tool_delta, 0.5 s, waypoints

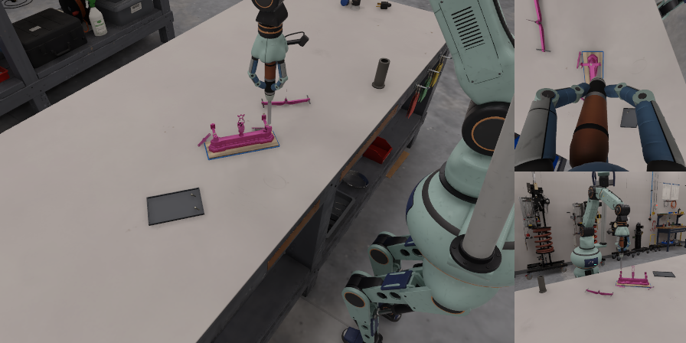R 29 599 896, 0 100 3, -26 3 -96, 22, tips 0 -25 145, 14 7 144, -14 6 144. Base. Camera 836, 0 73 69, 100 1 0

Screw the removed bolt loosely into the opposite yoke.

R501500505500500500486t500530483i476480480m521480482
